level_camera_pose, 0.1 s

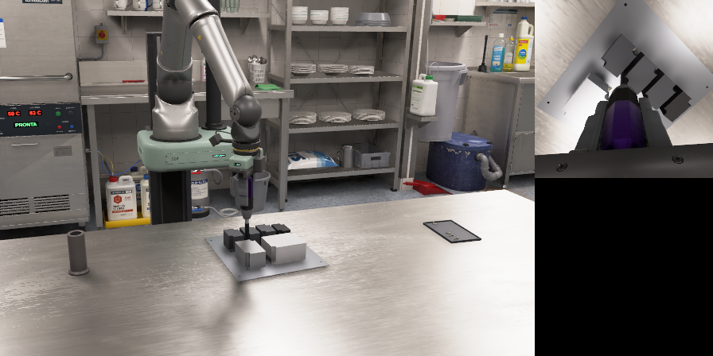R -44 447 1308, 2 100 4, 35 -4 94, 31. Base. Camera 595, 0 29 96, 100 -2 0
R489612577502600504535496594031 B500500500

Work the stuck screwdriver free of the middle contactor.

R489612577503600503535497594021
